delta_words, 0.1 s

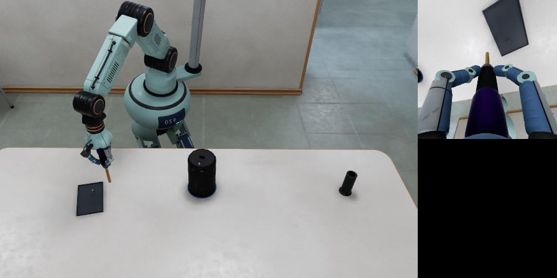R -365 944 941, 1 100 0, -72 0 70, 22, tips 0 -20 146, 17 10 146, -15 10 146. Base. Camera 1109, 1 66 75, 100 -1 0

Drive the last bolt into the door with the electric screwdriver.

R left 36 down 19 away 1 tipnear 1 cw 8 open 3t500533479i462476466m536479467 B500500500
